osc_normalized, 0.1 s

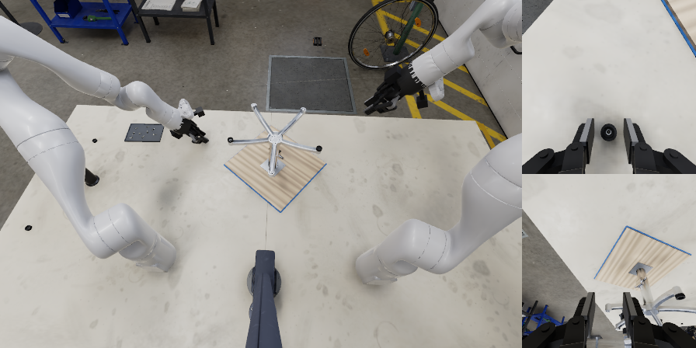R 480 -301 1041, 13 48 -87, -97 26 0, 30. L 531 279 792, 25 -43 -87, -87 -50 0, 32. Camera -93 4 1570, 51 3 -86, 6 -100 0

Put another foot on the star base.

[0.000, 0.000, 0.000, 0.000, 0.000, 0.000, 0.29, 0.002, 0.005, -0.009, 0.000, 0.000, 0.000, 0.25]
